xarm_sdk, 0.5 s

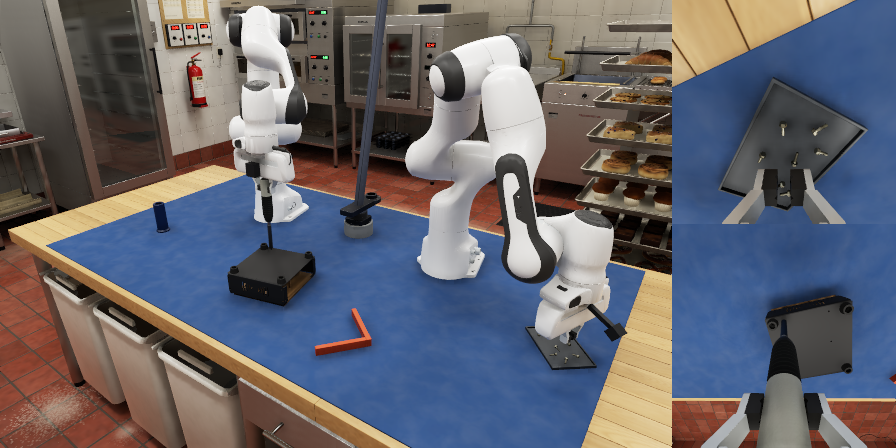R 366 -59 266, 0 0 -100, 0 100 0, 30. L 260 750 46, 0 0 -100, 93 -38 0, 9. Camera 1257 891 717, -72 -57 -40, -61 79 -3
right.set_servo_cartesian([366.1, -58.7, 266.2, -179.8, 0.2, 180.0])
right.set_gripper_position(320)
left.set_servo_cartesian([260.0, 750.2, 46.5, -179.9, 0.0, 67.9])
left.set_gripper_position(99)

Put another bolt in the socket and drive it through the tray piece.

right.set_servo_cartesian([364.6, -59.9, 261.5, -179.7, 0.2, 179.9])
right.set_gripper_position(0)
left.set_servo_cartesian([259.9, 750.3, 46.5, -180.0, 0.0, 67.9])
left.set_gripper_position(103)
